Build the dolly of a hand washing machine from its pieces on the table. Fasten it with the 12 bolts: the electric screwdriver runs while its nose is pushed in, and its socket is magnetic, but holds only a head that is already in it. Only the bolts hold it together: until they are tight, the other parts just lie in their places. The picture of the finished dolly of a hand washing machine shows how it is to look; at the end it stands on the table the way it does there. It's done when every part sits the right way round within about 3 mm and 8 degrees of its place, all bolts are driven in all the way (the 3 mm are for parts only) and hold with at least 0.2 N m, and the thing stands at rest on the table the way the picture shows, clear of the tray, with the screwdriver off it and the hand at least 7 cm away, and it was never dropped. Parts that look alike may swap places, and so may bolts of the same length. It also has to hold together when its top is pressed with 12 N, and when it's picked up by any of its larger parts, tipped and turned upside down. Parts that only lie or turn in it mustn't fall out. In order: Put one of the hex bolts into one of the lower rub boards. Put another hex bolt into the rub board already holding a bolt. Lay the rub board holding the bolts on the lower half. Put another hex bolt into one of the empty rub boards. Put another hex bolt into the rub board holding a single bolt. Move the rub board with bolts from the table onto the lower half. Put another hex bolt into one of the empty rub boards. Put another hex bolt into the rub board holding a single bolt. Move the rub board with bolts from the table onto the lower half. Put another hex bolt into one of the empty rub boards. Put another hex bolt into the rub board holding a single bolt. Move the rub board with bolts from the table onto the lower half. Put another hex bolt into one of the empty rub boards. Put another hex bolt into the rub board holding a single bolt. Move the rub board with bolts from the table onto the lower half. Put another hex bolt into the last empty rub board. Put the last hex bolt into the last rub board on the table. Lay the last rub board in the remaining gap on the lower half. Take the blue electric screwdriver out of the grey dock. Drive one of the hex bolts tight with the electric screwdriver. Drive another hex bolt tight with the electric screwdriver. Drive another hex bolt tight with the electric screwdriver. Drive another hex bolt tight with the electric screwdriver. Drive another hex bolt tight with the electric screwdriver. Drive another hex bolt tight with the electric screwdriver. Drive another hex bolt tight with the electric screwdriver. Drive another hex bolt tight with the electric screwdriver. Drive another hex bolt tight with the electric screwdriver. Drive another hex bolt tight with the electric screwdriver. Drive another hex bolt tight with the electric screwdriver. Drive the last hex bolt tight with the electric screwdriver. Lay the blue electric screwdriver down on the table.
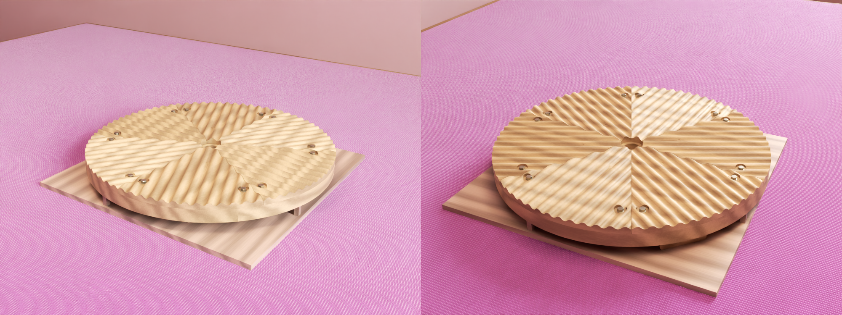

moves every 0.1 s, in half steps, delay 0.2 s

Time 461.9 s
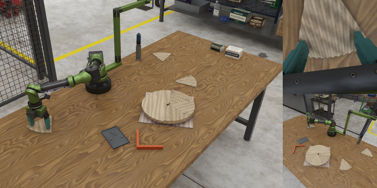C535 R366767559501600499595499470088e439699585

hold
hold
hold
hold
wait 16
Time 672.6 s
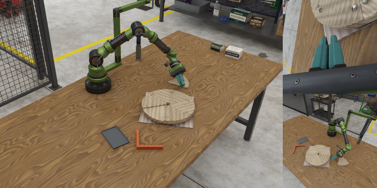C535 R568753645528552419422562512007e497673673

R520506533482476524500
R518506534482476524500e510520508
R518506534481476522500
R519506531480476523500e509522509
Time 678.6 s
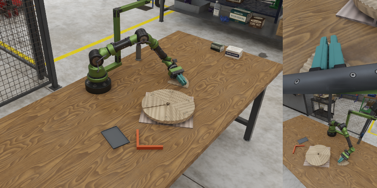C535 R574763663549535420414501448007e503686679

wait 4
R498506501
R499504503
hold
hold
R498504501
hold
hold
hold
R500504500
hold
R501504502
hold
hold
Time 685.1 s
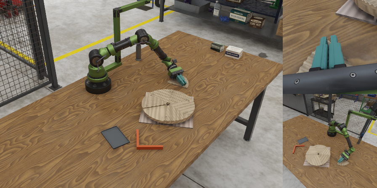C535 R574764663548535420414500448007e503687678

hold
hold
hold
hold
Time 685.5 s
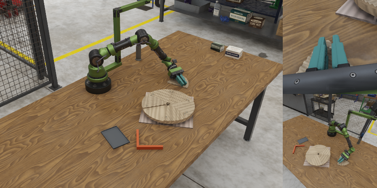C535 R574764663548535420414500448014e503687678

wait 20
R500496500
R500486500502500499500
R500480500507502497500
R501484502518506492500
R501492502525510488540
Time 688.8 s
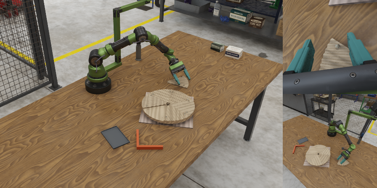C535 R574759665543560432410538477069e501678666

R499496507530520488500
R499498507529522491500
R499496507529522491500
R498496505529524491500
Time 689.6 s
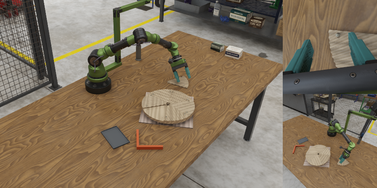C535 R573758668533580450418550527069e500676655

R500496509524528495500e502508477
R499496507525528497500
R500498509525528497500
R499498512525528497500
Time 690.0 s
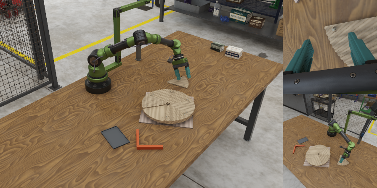C535 R573757670526588459428546553069e500677651

R498496510524528500500
R498496510522530501500
R498498510522530501500
R500498509521530502500
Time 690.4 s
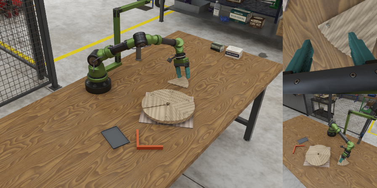C535 R573756672519594471443535574069e500679648

R500498509521530503500
R499498512521532503500
R499498512520532504500
R499498512519532507500
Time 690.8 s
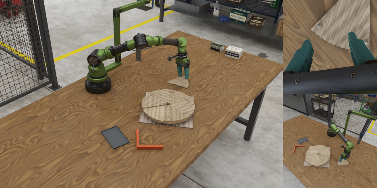C535 R573755674512598483461521590069e501681646

R499498512517532508500
R499498512517530508500
R499500512514526507500e508518494
R502500508511522506500
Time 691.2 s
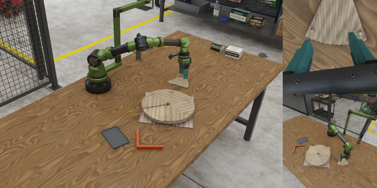C535 R572755677504600494483507598069e502684646

R500500504509516505500
R500498504506510504500
R501500502503506503500
hold
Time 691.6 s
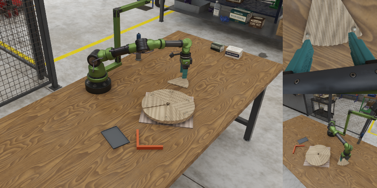C535 R573755678500600500496500600069e503686646

hold
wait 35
R500512500
R500528500
R498538501499502498500
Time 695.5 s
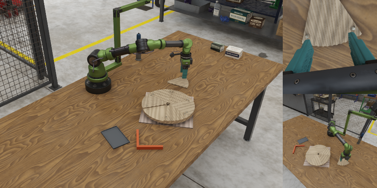C535 R573755679499600501497499600069e504687646

R498538501
R500532500
R500524500
R500518500
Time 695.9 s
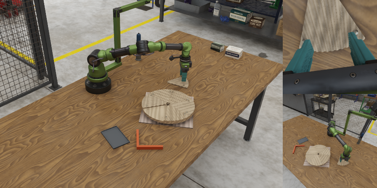C535 R572763679500600501497499600069e504690645

R500516500
R499510498
R500504500
hold
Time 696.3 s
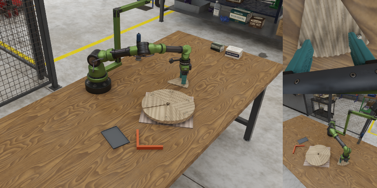C535 R572767679500600501498499600069e505691645

hold
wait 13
R500500500498500501510
hold
hold
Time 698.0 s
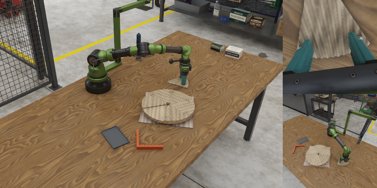C535 R573767679500600500497500600069e505691645

hold
R500500500500500500504
hold
R500500500500500500503
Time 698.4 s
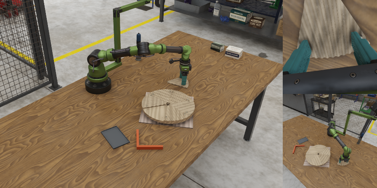C535 R573767679500600500497500600083e505691645

hold
hold
hold
R500500500500500500508
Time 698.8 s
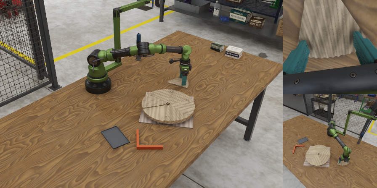C535 R573767679500600500497500600086e505691645

hold
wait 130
R500498500
R499486498
R501470497502502499500
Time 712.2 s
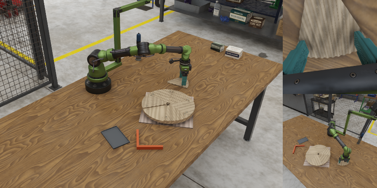C535 R573767679500600500497500600089e505691645

R497460488502512499500
R491458476500522500500
R484464461499530503500e481474469
R481470449501536502500
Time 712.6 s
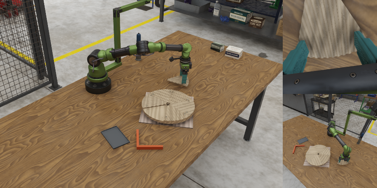C535 R572760677500600500503500600089e503686643

R478474444500538500500
R478476442500538500500
R477476440500538500500
R477476440500538500500
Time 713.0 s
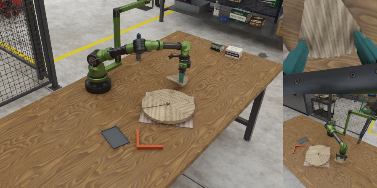C535 R568754666500600500529500596089e497680635

R476478443500536500500e468478464
R476480443501536502500
R473480442501538502500
R473482442498538501500
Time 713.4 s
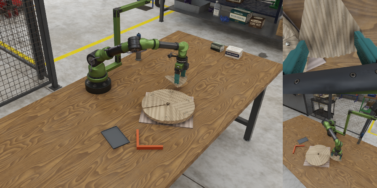C535 R562749653500600501555499584089e490675627

R473484442498536501500
R470488441500536500500e465484472
R470490441500538500500
R470490441500538500500
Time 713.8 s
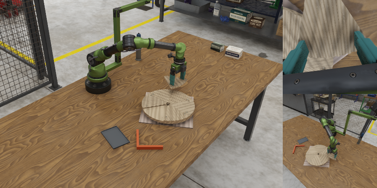C535 R556746641500600500576500565089e482670621

R469494442501538502500
R469496442501536502500
R470494444500536500500e466490478
R470494444500538500500
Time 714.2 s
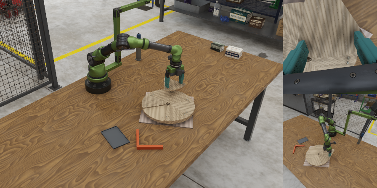C535 R550744628499600501591500541089e475667617

R469496442500538500500
R467500443500536500500
R467502443498536501500
R467502443500538500500
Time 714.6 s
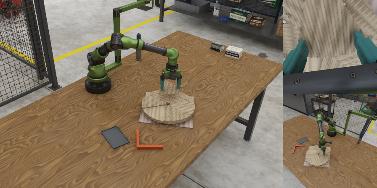C535 R543743616500600501599500514089e467665613

R464504442501538502500e472498482
R464508442501538502500
R466510445500536500500
R464512446500536500500
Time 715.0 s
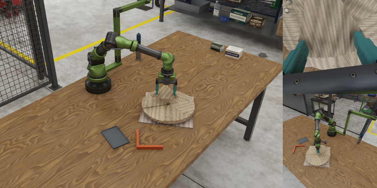C535 R535744603499600501599501486089e461664610

R463514444498538501500
R464516446500538500500
R465516448500536500500e477506484
R463516449500536500500
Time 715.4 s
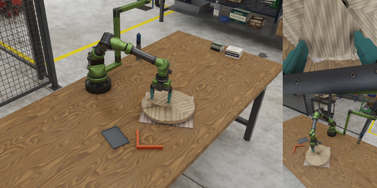C535 R528747592500600501591501459089e456663608

R468516455500532500500
R474518463500528500500
R485520476500520500500
R492520488498512501500
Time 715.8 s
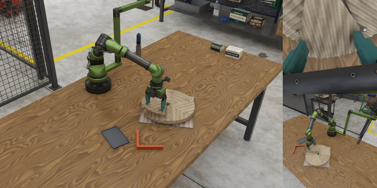C535 R520750581500600501578501437089e452665605

R498512496
R500504500
R500500500500500500500
R500500500
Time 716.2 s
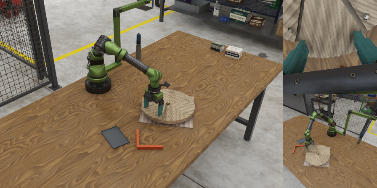C535 R519754579500600501573501431089e453666605

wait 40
R503500501
R510502511
R516506519
R511512515
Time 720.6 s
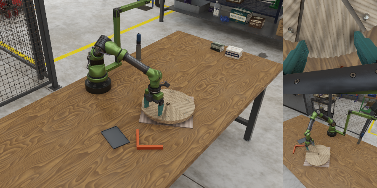C535 R519754579499600501573501431089e453666605

R505516506
R502514504e498510490
R502510504
R503506501
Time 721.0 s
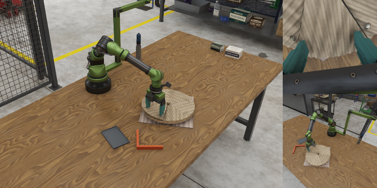C535 R522756582499600501573501431089e455667604

R503504503
R503504501
R501504502
R500504500
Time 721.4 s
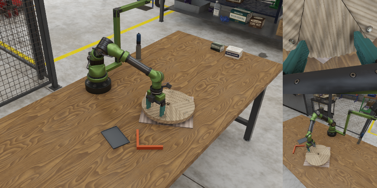C535 R522758582499600501573501431088e455668604

R500504500
R500504500
hold
hold
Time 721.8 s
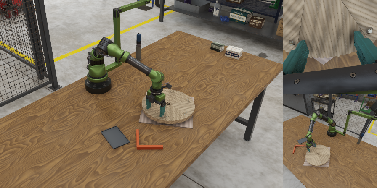C535 R522758583499600501572501431088e455668604

hold
hold
hold
R500504500502500499490
R500502500
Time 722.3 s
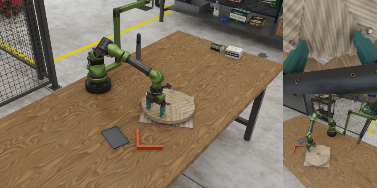C535 R522758583500600501572501431088e455668604

R500502500500500500480
R499500498
R500498500
R500496500
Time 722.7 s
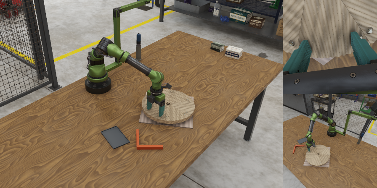C535 R522759582500600501572501431068e455668603

R500498500
hold
hold
hold
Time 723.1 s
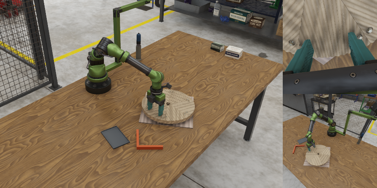C535 R522758582500600501572501431068e455668603

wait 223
R500496500
R501482502502498499500
R501466513503496497492
R506462541507488492500
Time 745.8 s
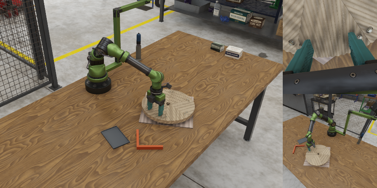C535 R522757583500600501572501431068e455667604

R511466572513480490500
R516470592516476488500
R516472601519474489500e481490502
R514472606521472488500
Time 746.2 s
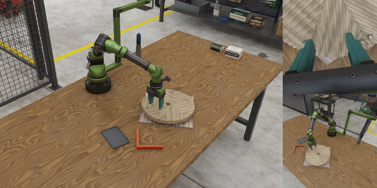C535 R524750593506600508580500439060e451662607

R511472605522472490500
R510472608522472490500
R508474609523472492500e498506492
R506474608523472494500
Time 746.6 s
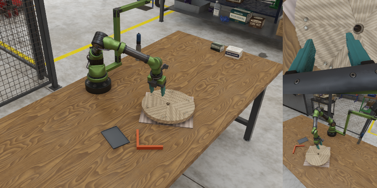C535 R527744616511596524590501457060e448661607

R502474609523472494500
R500474610523472494500
R498476609524474495500e520520486
R495476608525474497500
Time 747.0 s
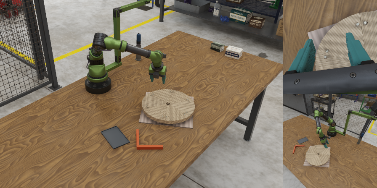C535 R528738640509590542597501477060e450663606

R493476609524472500500
R490476608524472500500
R488476607524472500500e546530494
R486476608525472502500
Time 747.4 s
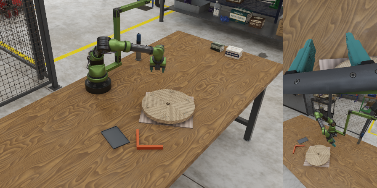C535 R527733663500581558600501498060e457668605

R486478608523474502500
R482478605523474502500e560534512
R480478604524472504500
R479478602523472507500
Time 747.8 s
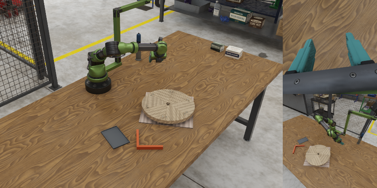C535 R524728686486570570598501518060e469674606

R479480602523474507500
R477480603522474510500e571544540
R473480603522474510500
R473480603522474510500
